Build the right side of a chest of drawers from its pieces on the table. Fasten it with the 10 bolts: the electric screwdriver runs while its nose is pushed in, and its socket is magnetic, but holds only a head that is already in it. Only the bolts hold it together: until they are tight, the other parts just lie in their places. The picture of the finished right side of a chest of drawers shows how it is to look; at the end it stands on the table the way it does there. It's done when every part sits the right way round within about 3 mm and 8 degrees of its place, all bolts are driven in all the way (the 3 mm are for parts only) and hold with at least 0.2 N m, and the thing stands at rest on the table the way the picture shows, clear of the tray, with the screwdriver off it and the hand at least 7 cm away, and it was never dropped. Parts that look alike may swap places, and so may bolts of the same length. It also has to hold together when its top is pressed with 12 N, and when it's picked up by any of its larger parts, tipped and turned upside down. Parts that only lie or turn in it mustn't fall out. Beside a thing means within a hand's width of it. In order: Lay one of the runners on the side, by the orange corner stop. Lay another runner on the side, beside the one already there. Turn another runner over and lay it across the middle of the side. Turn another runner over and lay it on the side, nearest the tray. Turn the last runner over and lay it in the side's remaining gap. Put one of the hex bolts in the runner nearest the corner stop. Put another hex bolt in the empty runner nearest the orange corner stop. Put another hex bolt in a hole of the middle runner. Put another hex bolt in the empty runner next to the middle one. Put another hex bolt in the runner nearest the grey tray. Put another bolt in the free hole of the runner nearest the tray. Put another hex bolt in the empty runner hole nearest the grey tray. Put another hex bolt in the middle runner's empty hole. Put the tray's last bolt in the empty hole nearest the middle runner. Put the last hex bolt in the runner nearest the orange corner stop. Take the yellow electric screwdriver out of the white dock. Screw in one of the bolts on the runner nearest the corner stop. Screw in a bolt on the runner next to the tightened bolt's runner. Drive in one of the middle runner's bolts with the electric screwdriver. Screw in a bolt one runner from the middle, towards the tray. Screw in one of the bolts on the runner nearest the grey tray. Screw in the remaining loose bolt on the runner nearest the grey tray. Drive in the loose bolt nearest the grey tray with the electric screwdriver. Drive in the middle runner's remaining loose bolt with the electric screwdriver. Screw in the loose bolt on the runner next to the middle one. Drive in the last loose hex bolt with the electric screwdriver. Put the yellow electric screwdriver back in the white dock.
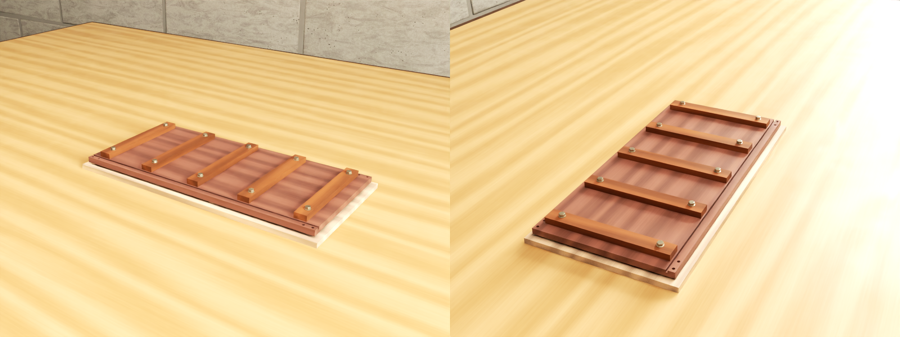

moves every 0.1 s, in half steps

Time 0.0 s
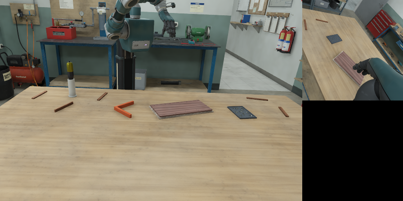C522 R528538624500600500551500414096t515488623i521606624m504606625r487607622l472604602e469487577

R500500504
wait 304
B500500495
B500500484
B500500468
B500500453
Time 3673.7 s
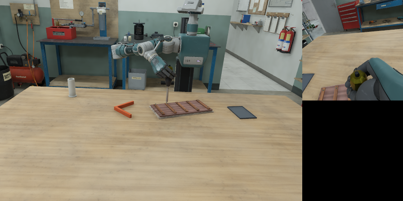C522 R532583545575566502500504400000t515540622i524550624m506550623r490544555l478542551e450570635

Ri496487494
hold
Rm498485489
Ri496492497m498484489
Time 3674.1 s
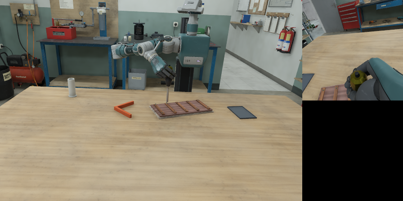C522 R532583545575566502500504400000t515540622i525548623m507550623r490544555l478542551e450570635

Ri496494497
Ri496493497m498485490
Ri496488494
Ri497487494
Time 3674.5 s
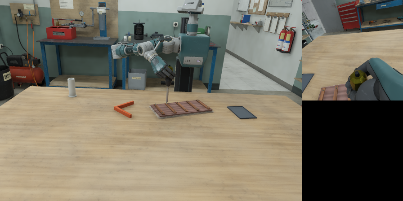C522 R532583545575566502500504400000t515540622i522550624m506550623r490544555l478542551e450570635

Rt499529485i497485492m498485489
hold
Ri497495498m498484489
Ri497492497
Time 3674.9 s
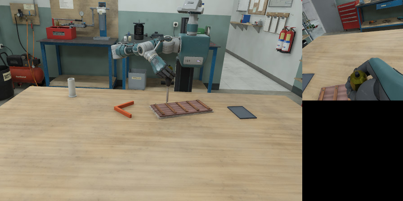C522 R532583545575566502500504400000t515540622i523547622m506550623r490544555l478542551e450570635

Ri497490496m499485489
Rm499485490
Ri496488494
Ri496489495m499486490
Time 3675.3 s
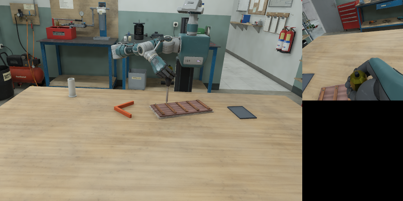C522 R532583545575566502500504400000t515540622i522549624m505550624r490544555l478542551e450570635

Ri497487493
Ri498480489
Ri498483491m498485489
Ri497488494
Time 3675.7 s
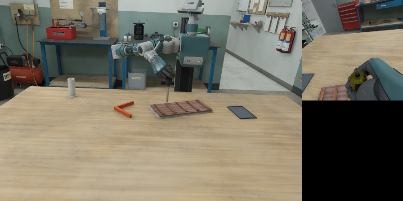C522 R532583545575566502500504400000t515540622i523547622m507550623r490544555l478542551e450570635

Ri497491496m498484489
Ri497491496
Ri497493497
Ri497486493m499485489
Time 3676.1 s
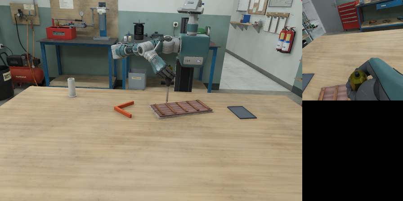C522 R532583545575566502500504400000t515540622i522549623m506550623r490544555l478542551e450570635

Rm499485490
Ri497489495
Ri497493497
Ri497494498
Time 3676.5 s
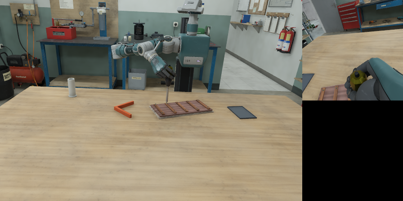C522 R532583545575566502500504400000t515539622i525547623m505550624r490544555l478542551e450570635

Ri497494498
Ri497491496m499485490
Ri496489495m499486490
Ri496490495
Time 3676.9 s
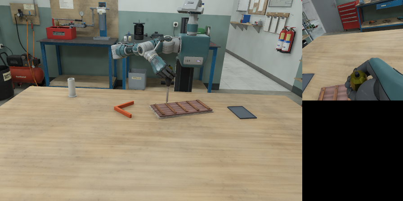C522 R532583545575566502500504400000t515540622i524549623m506550624r490544555l478542551e450570635

Rm498485489
Ri497488494
hold
Ri497491496m498484489
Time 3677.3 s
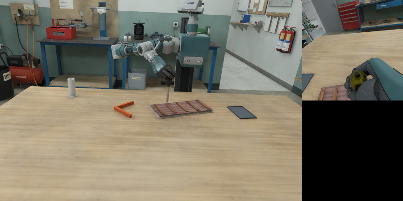C522 R532583545575566502500504400000t515540622i525546622m507550623r490544555l478542551e450570635

Ri497499500
hold
Ri496495498m499485489
Ri496489495
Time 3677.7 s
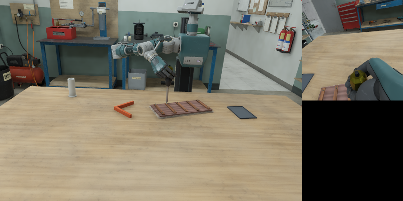C522 R532583545575566502500504400000t515540622i523550624m506550624r490544555l478542551e450570635

Ri496487494m499485490
Rm499486490
Ri496490495
Ri496491496m499485489
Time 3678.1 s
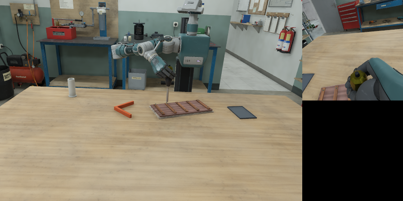C522 R532583545575566502500504400000t515540622i522549623m507550623r490544555l478542551e450570635

Ri497490495m498484489
Ri497485493
Ri497486493m499485489
Ri497492496
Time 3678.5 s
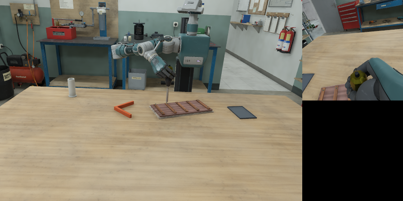C522 R532583545575566502500504400000t515540622i523548623m506550623r490544555l478542551e450570635

Ri497492496
Ri497489495m499485490
Ri497490496
hold
